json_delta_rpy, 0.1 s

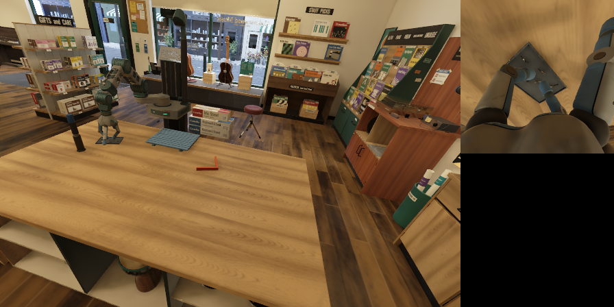R 619 -64 40, 3 -5 -100, 46 -88 6, 18, tips 0 -18 158, 124 0 138, 0 19 158, -124 0 138. Base. Camera 1580 959 695, -84 -16 -51, -24 96 10

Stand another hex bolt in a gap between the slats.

{"arm": {"position": {"x": 2.1, "y": 0.6, "z": -3.8}, "rotation": {"roll": -0.4, "pitch": -0.1, "yaw": 1.5}}}
